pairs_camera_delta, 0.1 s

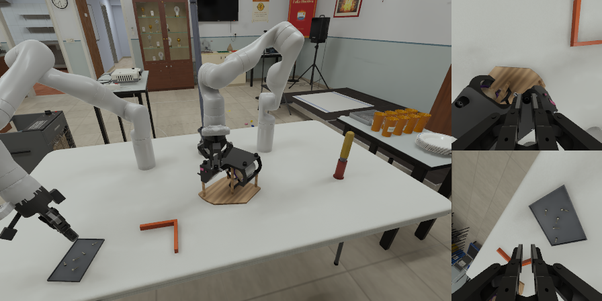R -443 232 646, 44 80 41, -75 8 66, 13. L -37 40 857, 1 88 48, -99 6 -9, 15. Camera 1410, -1 -87 -49

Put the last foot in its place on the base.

L: position x=+0 y=+1 z=+1 rotation rx=-0.1 ry=+0.1 rz=-0.1 grip=-14
